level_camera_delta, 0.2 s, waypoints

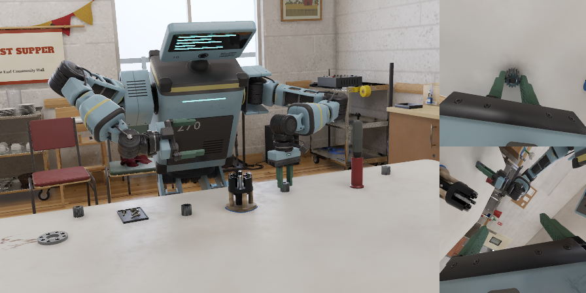R -87 255 1427, 95 0 30, -22 -69 69, 110. L 207 459 1561, 0 100 -1, -84 0 -54, 31. Base. Camera 1247, -1 20 98, 100 5 0

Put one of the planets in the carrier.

R496499500497499500500 L500500500500500500470 B500500500
